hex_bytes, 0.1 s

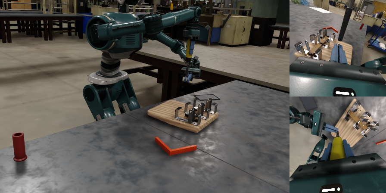R 261 253 1530, -1 100 0, 24 0 -97, 33. L 265 420 1542, -35 23 -91, -93 0 36, 3. Base. Camera 1353, 2 33 94, 100 -5 0

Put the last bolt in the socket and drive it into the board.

80B7F780D800800800FFB800800800800800800FFF800800800
